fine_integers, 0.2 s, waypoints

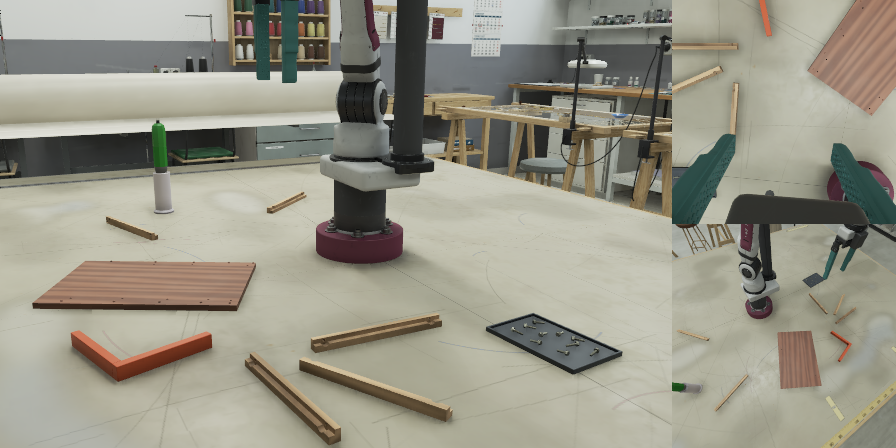R 260 240 351, 0 0 -100, 2 -100 0, 80. Camera 574 1058 379, -43 -87 -26, -90 44 0
26021,24037,35100,31404,344,69,8000

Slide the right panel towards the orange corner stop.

27079,22179,33040,31284,1441,-8,8000
